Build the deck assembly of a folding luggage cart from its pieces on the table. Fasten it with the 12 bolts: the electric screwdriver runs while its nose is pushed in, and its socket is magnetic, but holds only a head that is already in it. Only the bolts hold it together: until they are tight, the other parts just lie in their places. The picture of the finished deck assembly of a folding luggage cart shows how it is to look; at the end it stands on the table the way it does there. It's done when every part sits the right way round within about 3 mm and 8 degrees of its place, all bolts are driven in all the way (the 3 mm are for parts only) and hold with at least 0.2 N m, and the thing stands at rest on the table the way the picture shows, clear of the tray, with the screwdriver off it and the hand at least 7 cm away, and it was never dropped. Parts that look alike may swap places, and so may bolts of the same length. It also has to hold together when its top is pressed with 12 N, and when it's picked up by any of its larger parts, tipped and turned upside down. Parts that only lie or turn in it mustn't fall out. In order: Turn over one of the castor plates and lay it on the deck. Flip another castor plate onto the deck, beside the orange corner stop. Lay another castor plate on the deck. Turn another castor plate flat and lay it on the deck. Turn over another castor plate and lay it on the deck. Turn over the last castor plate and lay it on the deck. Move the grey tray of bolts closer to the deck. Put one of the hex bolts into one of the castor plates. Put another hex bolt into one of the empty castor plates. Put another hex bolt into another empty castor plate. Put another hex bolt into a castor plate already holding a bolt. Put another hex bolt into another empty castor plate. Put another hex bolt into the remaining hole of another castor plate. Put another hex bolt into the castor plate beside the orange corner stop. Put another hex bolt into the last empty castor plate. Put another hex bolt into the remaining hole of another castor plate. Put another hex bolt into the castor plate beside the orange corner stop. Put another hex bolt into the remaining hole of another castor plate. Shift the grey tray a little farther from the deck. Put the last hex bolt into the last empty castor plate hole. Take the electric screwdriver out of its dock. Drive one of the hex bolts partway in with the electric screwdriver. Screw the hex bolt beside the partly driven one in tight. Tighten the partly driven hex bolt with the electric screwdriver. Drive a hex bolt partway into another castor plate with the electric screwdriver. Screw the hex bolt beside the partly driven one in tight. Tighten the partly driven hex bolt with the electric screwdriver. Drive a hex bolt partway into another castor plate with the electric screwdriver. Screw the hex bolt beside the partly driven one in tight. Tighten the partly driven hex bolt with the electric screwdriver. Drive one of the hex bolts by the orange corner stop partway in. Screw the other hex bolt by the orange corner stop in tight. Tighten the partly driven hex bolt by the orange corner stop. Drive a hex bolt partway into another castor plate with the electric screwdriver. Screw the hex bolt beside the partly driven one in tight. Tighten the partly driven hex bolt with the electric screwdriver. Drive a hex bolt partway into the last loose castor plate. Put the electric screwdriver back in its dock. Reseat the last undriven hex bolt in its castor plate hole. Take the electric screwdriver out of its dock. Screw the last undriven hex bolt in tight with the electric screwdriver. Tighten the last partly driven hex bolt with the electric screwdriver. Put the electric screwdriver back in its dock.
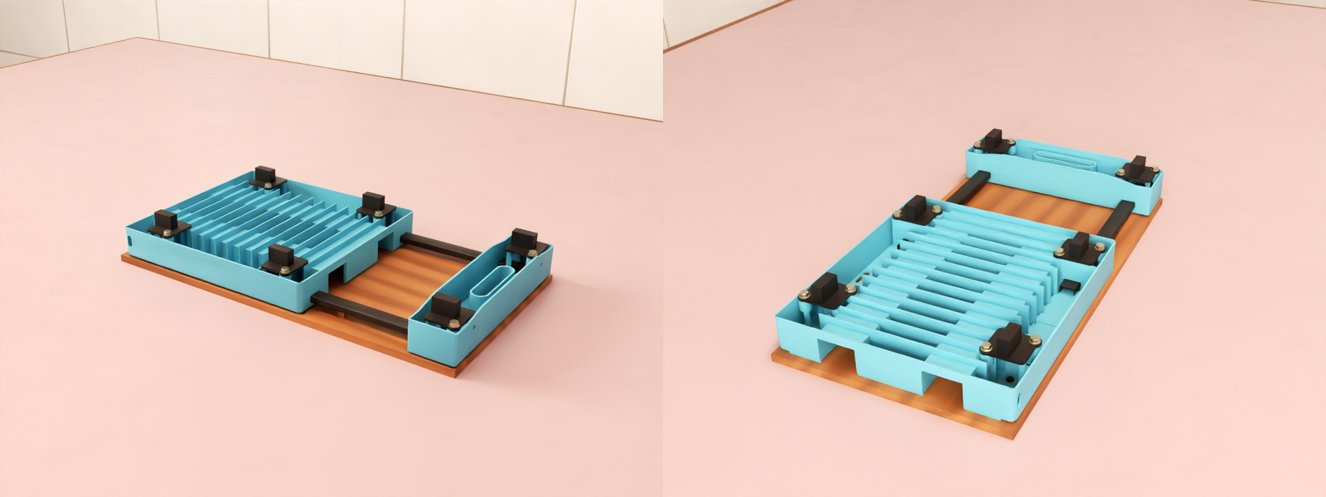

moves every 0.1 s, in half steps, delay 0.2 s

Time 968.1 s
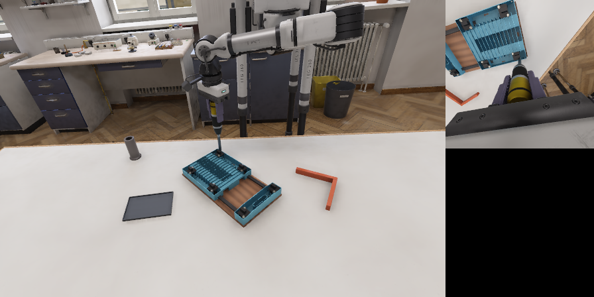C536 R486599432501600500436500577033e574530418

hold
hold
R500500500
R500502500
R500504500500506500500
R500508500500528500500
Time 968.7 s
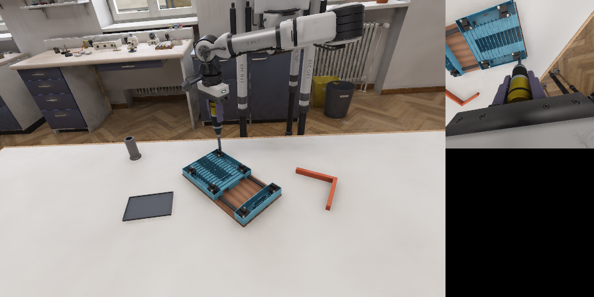C536 R486599432501600500437500577033e574530418

R500510500500554500500
R500510500500576500500
R500510500500588500500
R500508500500594500500
R502508501500592500500
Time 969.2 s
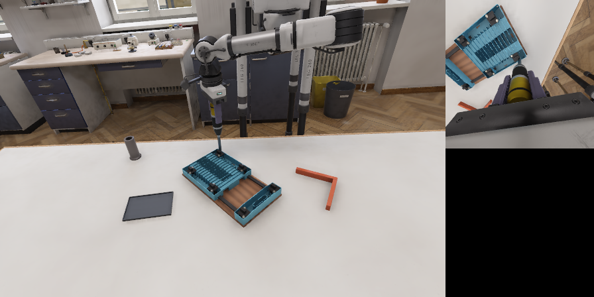C536 R486600432501600500474500597033e574534417

R502508501500582500500
R500506500500564500500
R500506500500538500500
R500508500
hold
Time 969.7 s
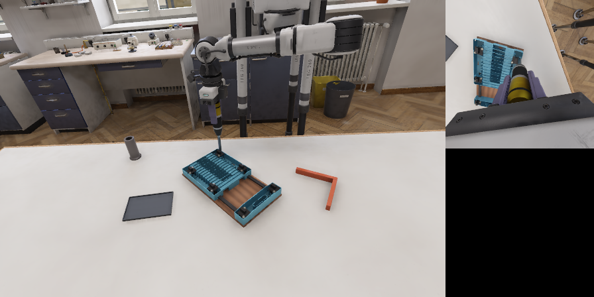C536 R486600432501600499542500591033e574537416

hold
hold
hold
R500508500
hold
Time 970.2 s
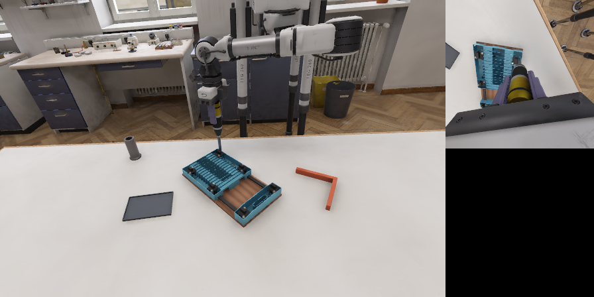C536 R486601432501600499545500589033e574537416

hold
hold
R500508500
hold
hold
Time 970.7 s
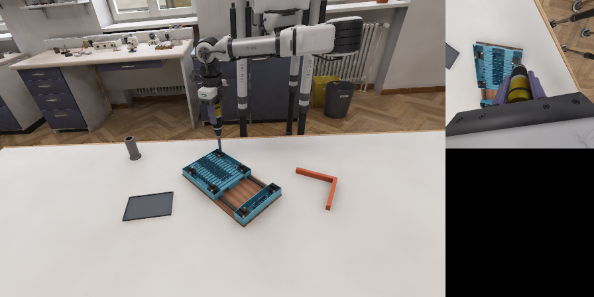C536 R486601432501600499545500589033e574537416

R500508500
hold
hold
hold
R500508500
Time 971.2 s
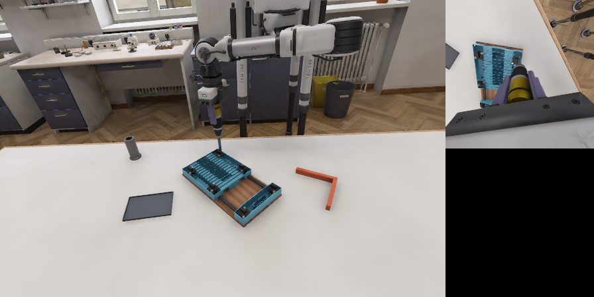C536 R486601432501600499545500589033e574537416

hold
hold
hold
R500508500
hold
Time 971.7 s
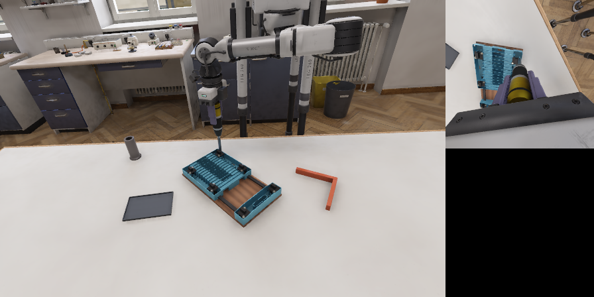C536 R486601432501600499545500589033e574537416

hold
hold
hold
hold
hold
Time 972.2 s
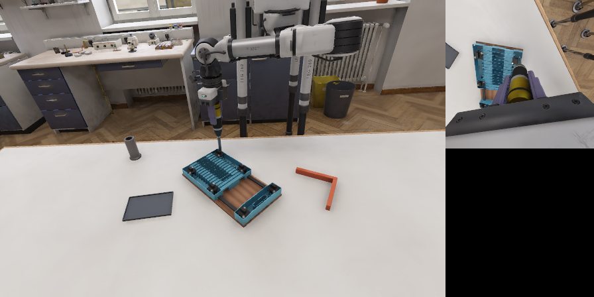C536 R486601432501600499545500589033e574537416

hold
hold
hold
hold
hold
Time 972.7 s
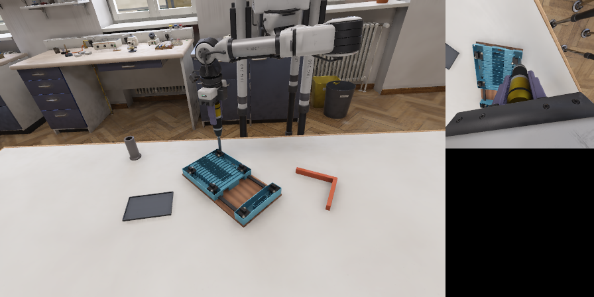C536 R486601432501600499545500589033e574537416

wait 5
R505506497502500504500
R512502492507500511500
R520502488511500517500
R530504483514500524500
R534506481515500528500
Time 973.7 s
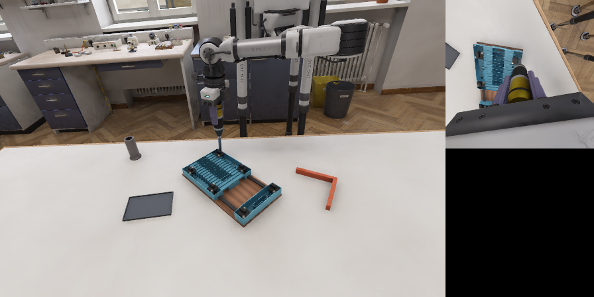C536 R488601430494600504545499589033e581541418

R537510481516500531500
R534512481514500530500
R530512483514500527500
R523512488510500519500
R512508495504500511500
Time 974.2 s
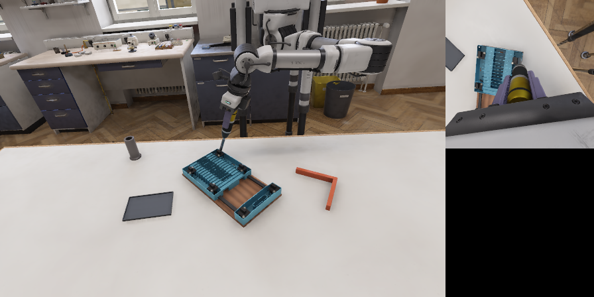C536 R497602426468593518545498589033e605558429

R504500498502500504500
R501488498
R497472500497502497500
R490454499494504492500
R478454498487508481500
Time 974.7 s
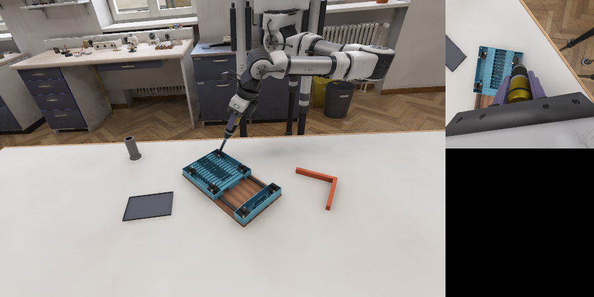C536 R499601425464591520545499589033e608559431

R465466495479512469500
R457482492475516464500
R458492494477516465500
R467498493482512472500
R478500495487508481500
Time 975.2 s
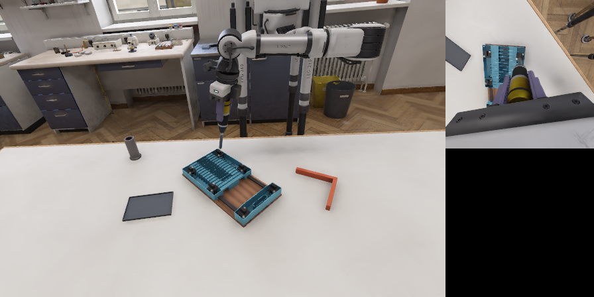C536 R490594423491599506555500583033e586539419

R487500497493504489500
R496498499497502495500
hold
R500498500
hold
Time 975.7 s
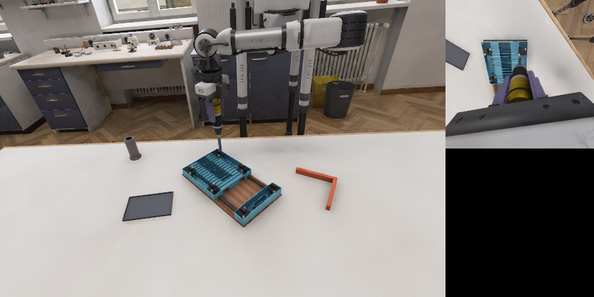C536 R487594423501600499559500581033e576534417

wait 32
R499500502
R497504503
R493510505
R491516508
R491520508
R493516505502500501500
